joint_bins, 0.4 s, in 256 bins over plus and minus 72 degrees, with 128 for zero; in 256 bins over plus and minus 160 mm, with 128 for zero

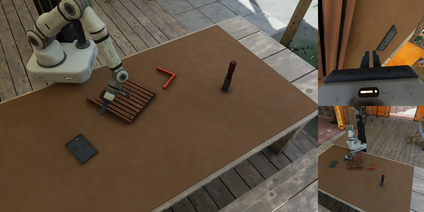R joints -66 46 114 -61 53 33, 380 338 827, 58 -43 -69, 79 9 60, 10. Torso joints 495. Base. Camera 1133 662 1849, -62 -2 -78, -4 100 1

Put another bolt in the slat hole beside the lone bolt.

137 133 123 125 136 98 23 128 128 128 128
